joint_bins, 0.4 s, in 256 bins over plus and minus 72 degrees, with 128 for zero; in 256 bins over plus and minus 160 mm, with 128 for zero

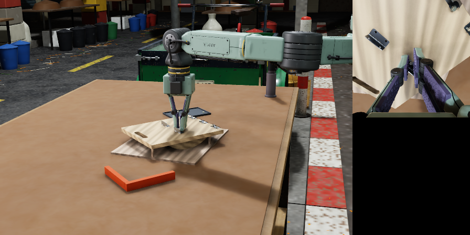R joints -63 96 90 88 85 90 63, 760 182 62, 0 1 -100, -100 -2 0, 8. Torso joints 611. Base. Camera 386 1511 483, 27 -92 -28, -96 -27 -2

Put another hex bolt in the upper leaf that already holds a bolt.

128 129 127 127 127 130 128 102 128 128 128 128
